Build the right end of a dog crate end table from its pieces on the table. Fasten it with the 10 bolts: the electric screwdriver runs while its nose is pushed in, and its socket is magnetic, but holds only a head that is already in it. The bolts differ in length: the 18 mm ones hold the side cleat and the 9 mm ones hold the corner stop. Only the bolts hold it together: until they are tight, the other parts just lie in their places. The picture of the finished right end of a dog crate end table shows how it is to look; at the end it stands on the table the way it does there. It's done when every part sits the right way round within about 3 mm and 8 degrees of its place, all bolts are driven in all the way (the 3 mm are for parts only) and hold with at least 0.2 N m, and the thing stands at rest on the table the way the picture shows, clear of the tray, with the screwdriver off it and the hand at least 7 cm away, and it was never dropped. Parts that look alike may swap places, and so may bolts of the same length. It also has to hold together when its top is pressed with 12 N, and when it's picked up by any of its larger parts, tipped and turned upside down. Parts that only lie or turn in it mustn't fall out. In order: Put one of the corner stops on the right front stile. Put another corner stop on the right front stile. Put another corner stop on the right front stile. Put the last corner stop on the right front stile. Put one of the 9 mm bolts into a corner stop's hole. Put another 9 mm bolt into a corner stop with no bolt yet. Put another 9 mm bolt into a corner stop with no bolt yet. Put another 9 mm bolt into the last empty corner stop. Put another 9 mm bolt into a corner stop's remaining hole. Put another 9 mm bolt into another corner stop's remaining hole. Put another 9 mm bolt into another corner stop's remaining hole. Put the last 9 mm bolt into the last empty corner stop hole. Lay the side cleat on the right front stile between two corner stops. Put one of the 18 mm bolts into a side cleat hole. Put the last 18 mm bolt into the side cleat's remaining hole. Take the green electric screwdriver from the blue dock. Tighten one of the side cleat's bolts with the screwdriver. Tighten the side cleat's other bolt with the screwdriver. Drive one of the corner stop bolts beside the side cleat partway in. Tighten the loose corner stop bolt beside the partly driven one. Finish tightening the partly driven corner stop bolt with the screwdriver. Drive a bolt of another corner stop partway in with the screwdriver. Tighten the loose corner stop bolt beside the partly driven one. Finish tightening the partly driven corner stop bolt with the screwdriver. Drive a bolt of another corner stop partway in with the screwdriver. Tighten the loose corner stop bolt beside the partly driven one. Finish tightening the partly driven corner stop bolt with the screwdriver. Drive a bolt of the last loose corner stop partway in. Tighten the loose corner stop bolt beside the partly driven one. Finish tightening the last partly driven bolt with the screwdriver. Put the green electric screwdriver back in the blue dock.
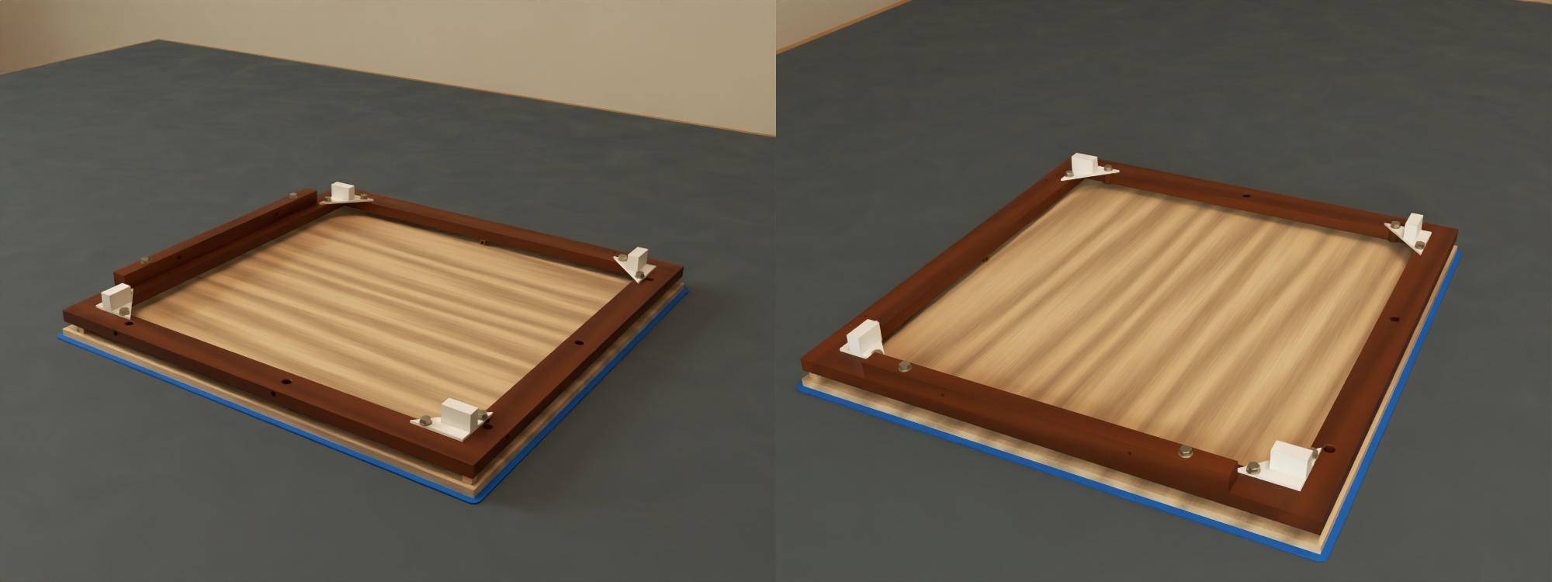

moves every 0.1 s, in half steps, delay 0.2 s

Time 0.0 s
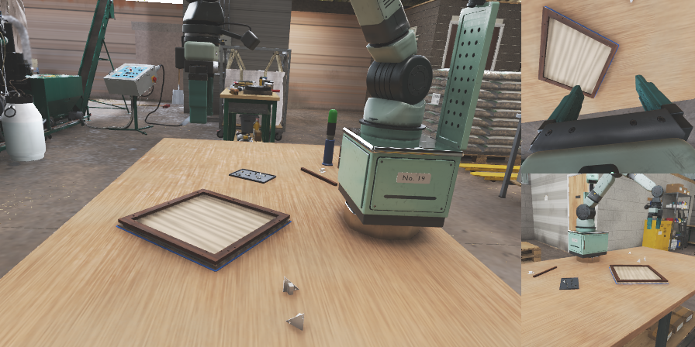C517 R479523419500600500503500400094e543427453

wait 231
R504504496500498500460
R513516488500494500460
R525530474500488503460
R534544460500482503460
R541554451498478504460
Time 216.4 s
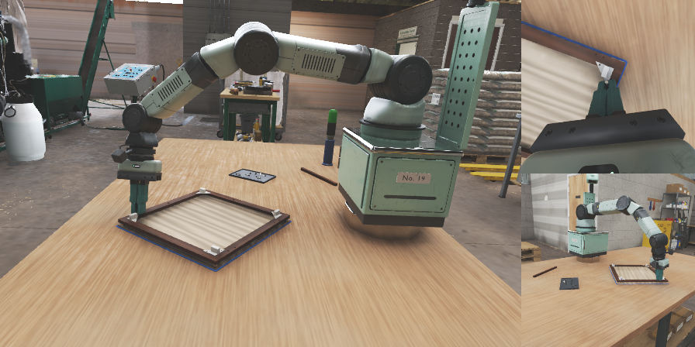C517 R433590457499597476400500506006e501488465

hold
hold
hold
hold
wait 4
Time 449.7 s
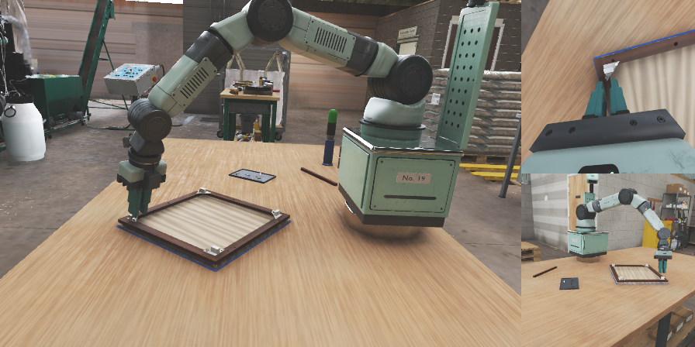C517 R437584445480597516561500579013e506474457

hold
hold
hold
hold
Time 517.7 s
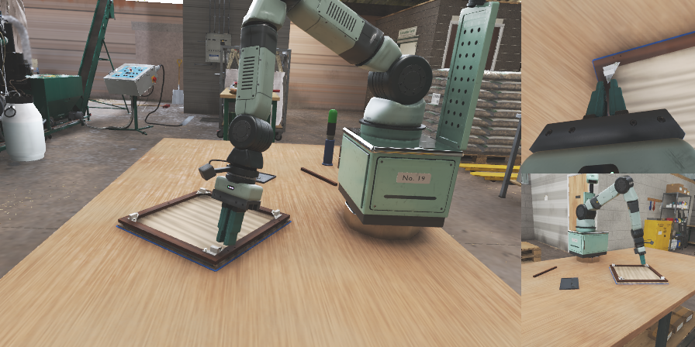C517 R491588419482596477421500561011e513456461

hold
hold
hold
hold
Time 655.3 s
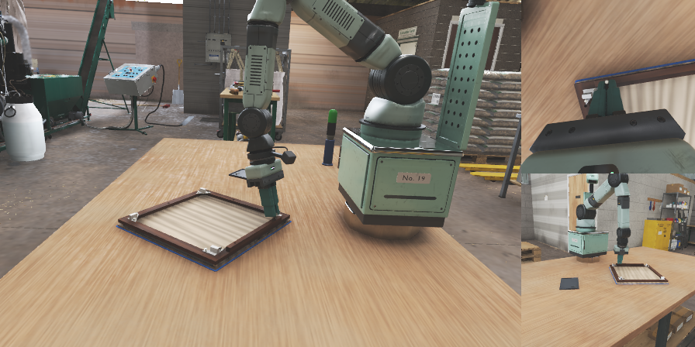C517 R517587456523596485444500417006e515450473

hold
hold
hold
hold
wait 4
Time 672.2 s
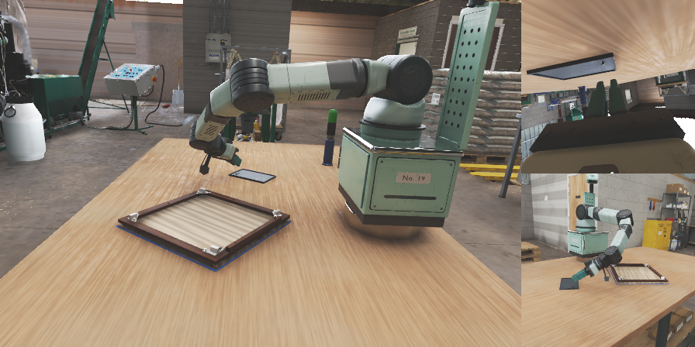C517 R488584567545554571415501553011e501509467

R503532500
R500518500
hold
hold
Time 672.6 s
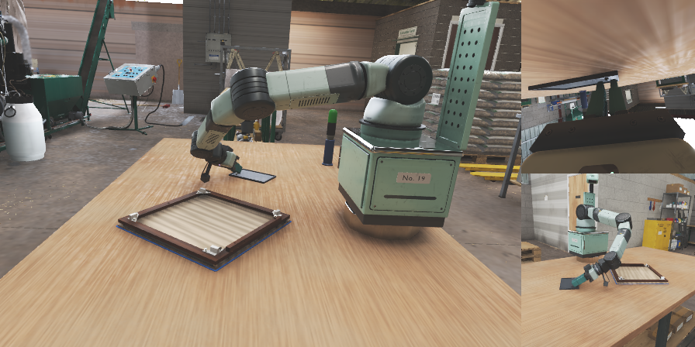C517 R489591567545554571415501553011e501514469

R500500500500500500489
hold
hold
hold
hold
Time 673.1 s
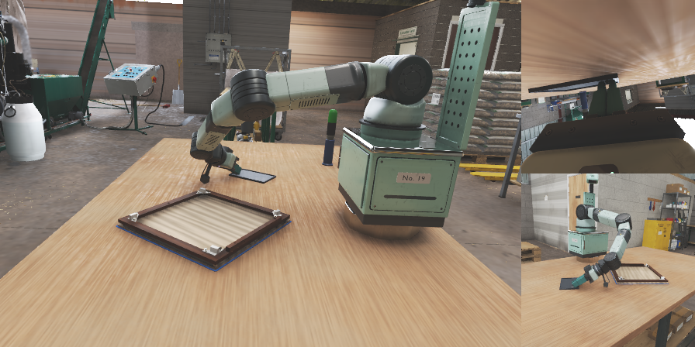C517 R489592567545554571415501553006e501515469

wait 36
R500488500
R501470499
R499458493497500500500
R496456484494498500500
R494460470487496498500
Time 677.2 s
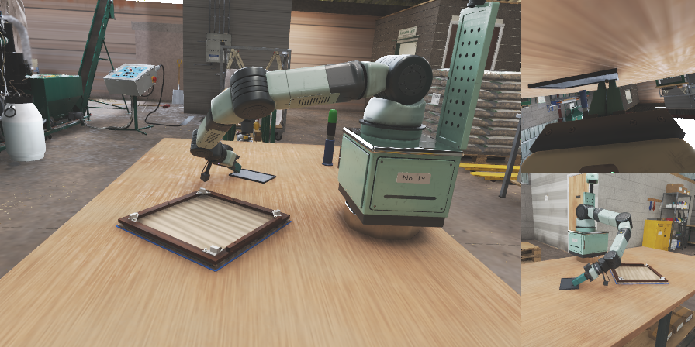C517 R489589567545554571415501553006e501513468

R490466452479492498500
R488470434473488498500
R487468419468486495500
R489472415466486493500
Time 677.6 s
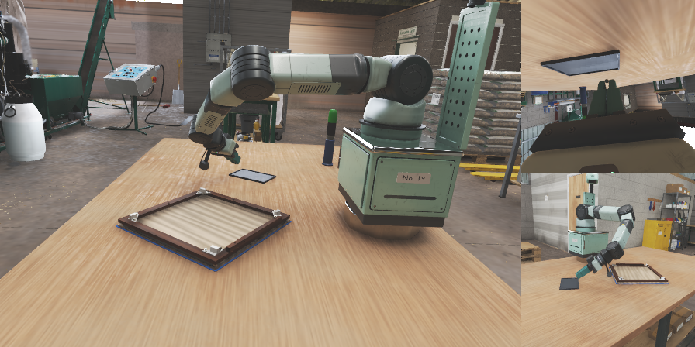C517 R488580561543560567413507549006e501500464

R488476410466484493500
R488484408466484493500
R486494406468482495500
R488502405469480496500
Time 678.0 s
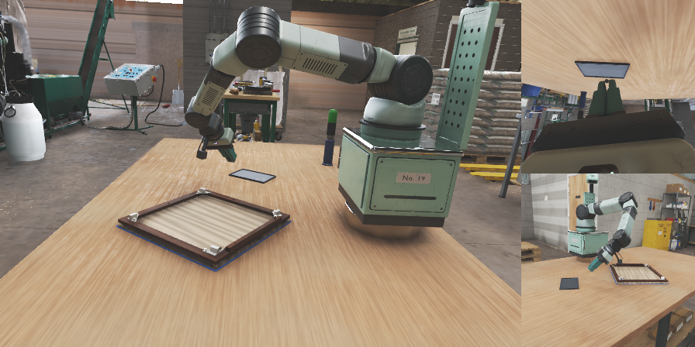C517 R485574542538574556409521535006e504481459

R489504403469480496500
R491502405469480496500
R492500401469478496500
R492500398470476498500
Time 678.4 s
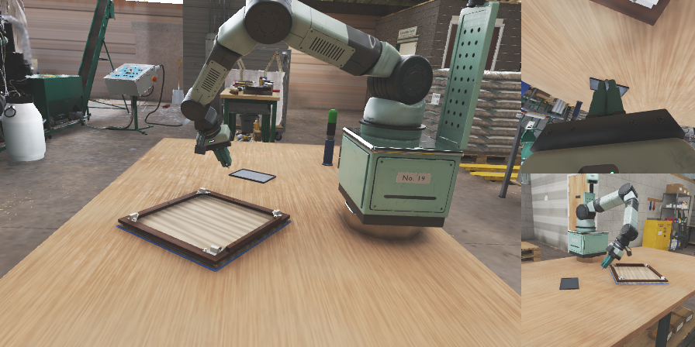C517 R483573521534584542406530515006e508469457

R494502396470476498500
R495502398470476498500
R495500401472474499500
R499500400473472500500
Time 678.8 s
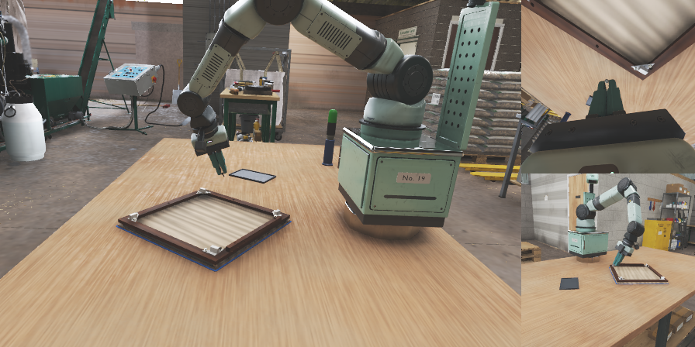C517 R481574501530591530406533493006e513460455

R505502400473474500500
R508500400473474500500
R509500398473472500500
R512498399476470501500
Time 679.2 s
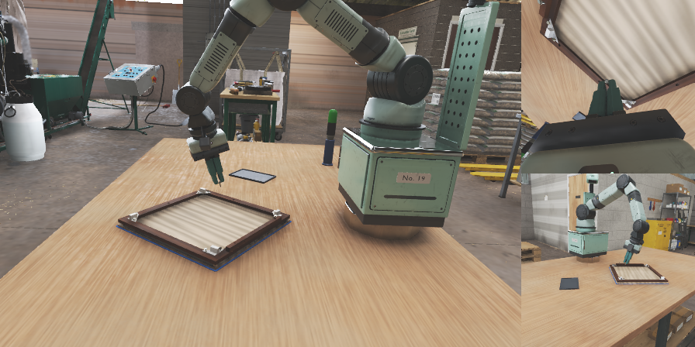C517 R481574477525596515411529465006e516454455

R516496400476470501500
R518494402474470502500
R519492403476472503500
R522490406477472502500
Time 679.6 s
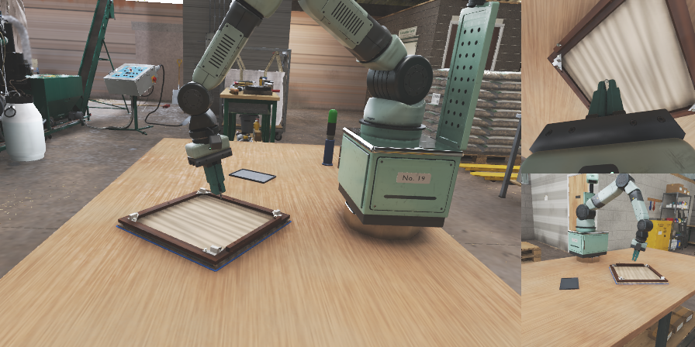C517 R484573454523597502421520442006e519450454

R522492409477470502500
R518502423482474501500
R516516438484480501500
R513530461490488501500
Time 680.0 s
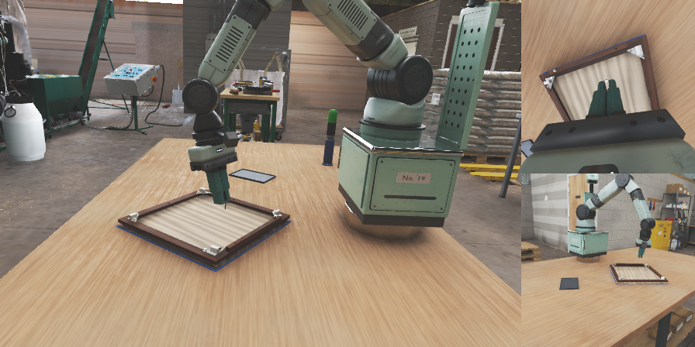C517 R488572434522597490436507423006e521448453

R506540483494494500500
R502534496
R500516500
R500504500
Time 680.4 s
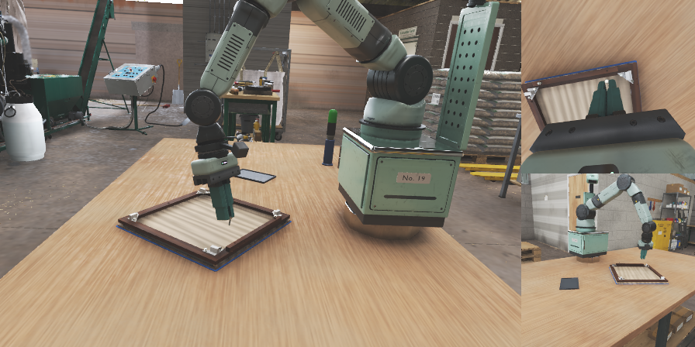C517 R491577424523596485445500417006e518453452

hold
hold
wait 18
R507508496
R519518488
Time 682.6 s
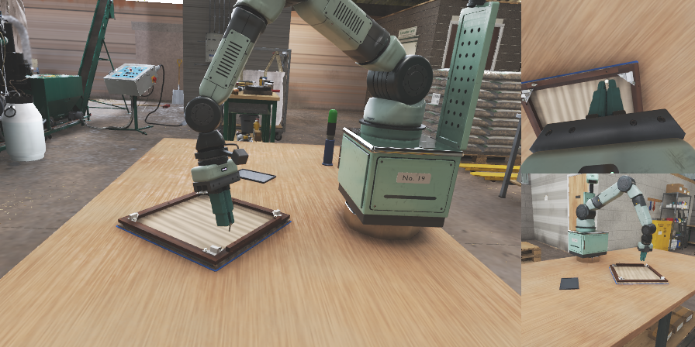C517 R491580424523596484445500417006e517454452

R519522488
R512520495
R504512499
hold
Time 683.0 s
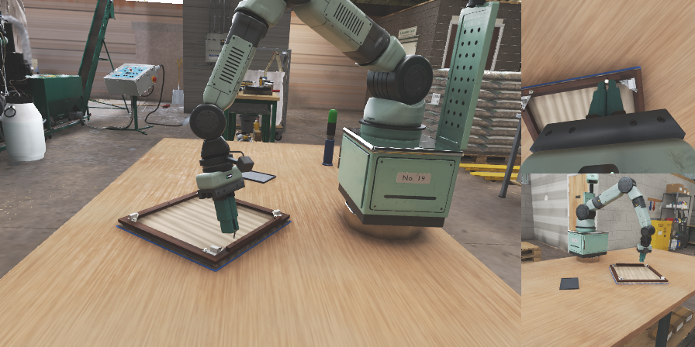C517 R494583423523596485445500417006e517456450

hold
R500500500
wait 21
R500500497
hold
hold
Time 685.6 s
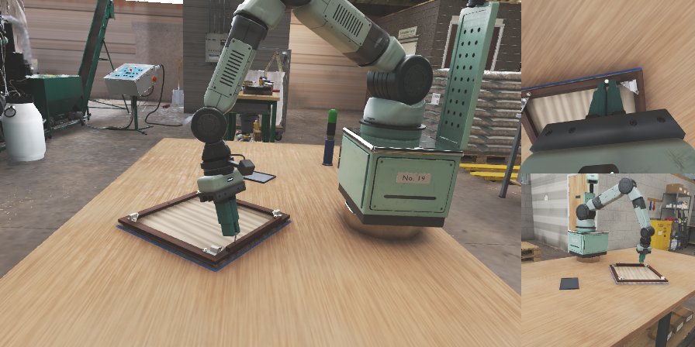C517 R494584422523596484445500417006e516457450

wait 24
R500502500
R500504500
R500504500
R500504500
hold
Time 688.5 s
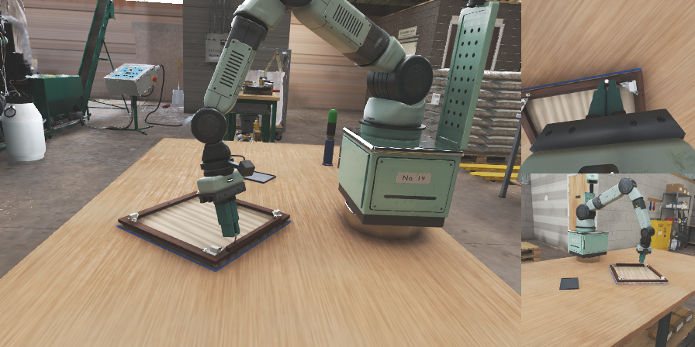C517 R495585422523596485445500417006e516457450

R500502500
R500502500
R500502500
R500502500
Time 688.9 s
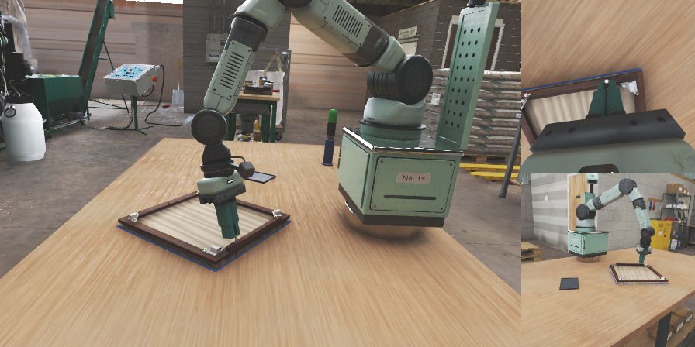C517 R494585422523596484445500417006e516457450

R500502500
R500502500
R500502500
R500504500
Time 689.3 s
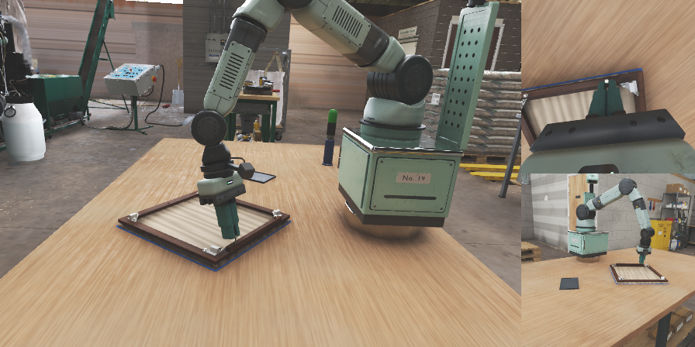C517 R494586422523596484445500417006e516458450

hold
hold
R500502500
hold
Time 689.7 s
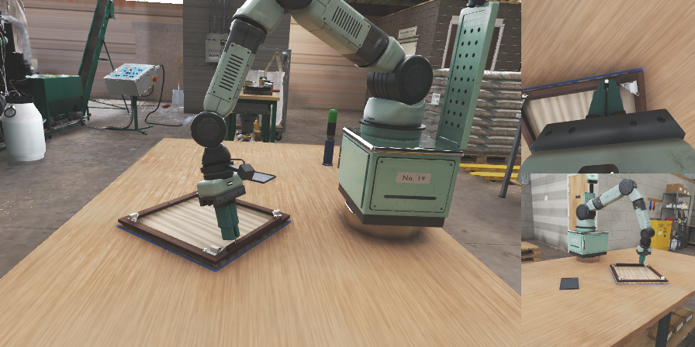C517 R494586422523596485445500417006e516458450

hold
hold
hold
hold
hold
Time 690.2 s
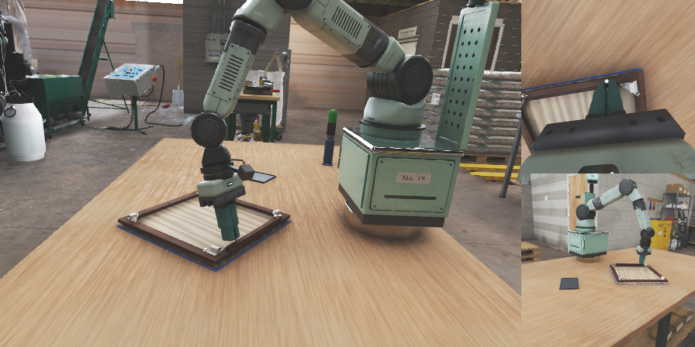C517 R494587422523596484445500417006e516458450

hold
hold
hold
hold
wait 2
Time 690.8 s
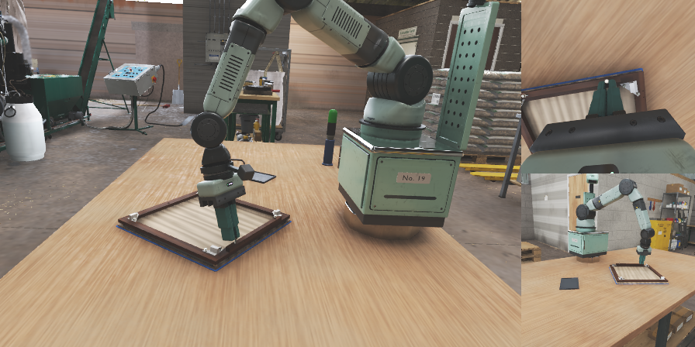C517 R494587422523596484445500417006e516458450

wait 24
R500500500499500499500
R500502500495500491500
R499502499491500487500
R499502499489500485500
R500504500489500485500
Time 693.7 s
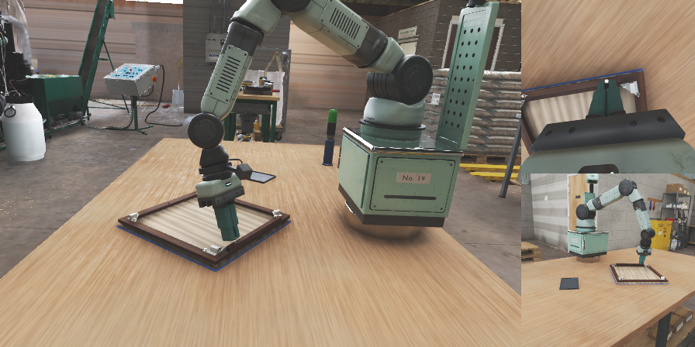C517 R494587422527595482445500417006e514459451

R500506500492500488500
R499504501495500491500
R500502500
hold
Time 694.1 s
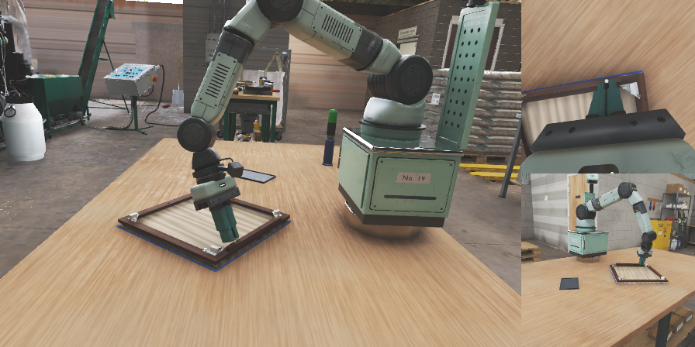C517 R494588422535591476445500417006e510464456

hold
R500502500
hold
hold
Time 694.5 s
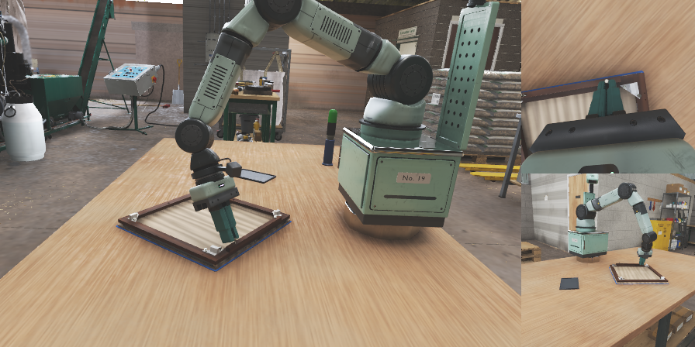C517 R494588422537590476445500417006e510465457

hold
hold
hold
hold
hold
